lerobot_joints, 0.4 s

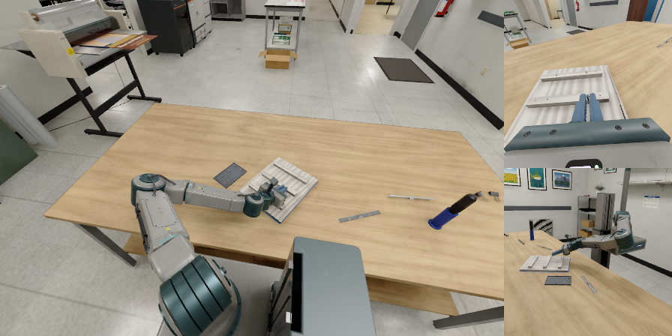R joints 38 98 -64 131 2 -50 -87, -105 -498 64, -49 -76 -42, -84 54 0, 6. Torso joints 533. Base. Head -80 47. Camera -63 71 785, 12 -67 -73, -98 -17 0
{"j1.pos": 38.1, "j2.pos": 97.6, "j3.pos": -64.1, "j4.pos": 131.2, "j5.pos": 2.1, "j6.pos": -49.8, "j7.pos": -87.3, "grip.pos": 6, "t1.pos": 533.3, "forward.pos": 0.0, "left.pos": 0.0, "turn_left.pos": 0.0, "pan.pos": -80.0, "tilt.pos": 46.8}

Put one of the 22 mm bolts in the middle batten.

{"j1.pos": 39.3, "j2.pos": 97.9, "j3.pos": -64.5, "j4.pos": 129.6, "j5.pos": 1.7, "j6.pos": -49.4, "j7.pos": -87.3, "grip.pos": 0, "t1.pos": 533.3, "forward.pos": 0.0, "left.pos": 0.0, "turn_left.pos": 0.0, "pan.pos": -79.9, "tilt.pos": 46.8}
